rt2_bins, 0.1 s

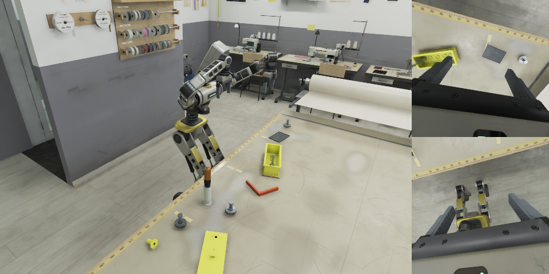R 301 -160 416, 0 0 -100, 0 -100 0, 110. L 466 145 400, 0 0 -100, 0 100 0, 110. Base. Camera 1138 -1538 982, -51 72 -48, 81 58 1

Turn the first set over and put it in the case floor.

0 130 131 128 128 128 130 0 127 133 127 128 128 130 0 139 128 132
